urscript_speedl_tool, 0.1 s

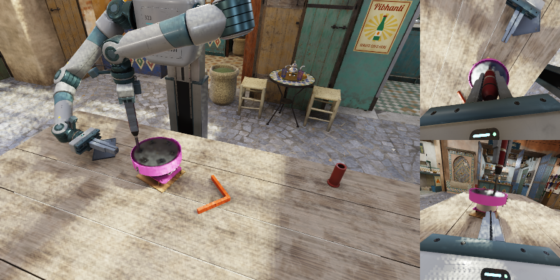R -386 612 756, 94 11 -33, -33 0 -94, 3. L -263 452 702, 0 100 1, -27 -1 96, 30. Base. Camera 698, 1 59 81, 100 -2 0

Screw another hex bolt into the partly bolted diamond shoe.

speedl(in_tool([0.002, 0.000, 0.004, 0.00, 0.00, 0.00]), a=5) # right
rq_move(244) # right
speedl(in_tool([0.000, 0.000, 0.000, 0.00, 0.00, 0.00]), a=5) # left
rq_move(216) # left
set_base([0.000, 0.000, 0.00])
